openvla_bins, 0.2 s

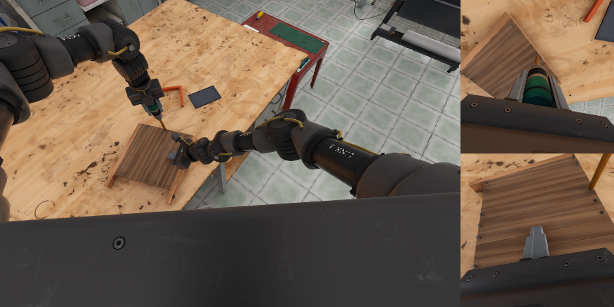R -245 11 823, -75 10 65, 26 -87 42, 0. L -290 -167 763, 0 45 90, 91 -36 18, 35. Base. Camera 791, 0 -44 -90

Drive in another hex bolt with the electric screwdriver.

128 128 128 128 128 128 0 128 128 128 128 128 128 46 128 128 128
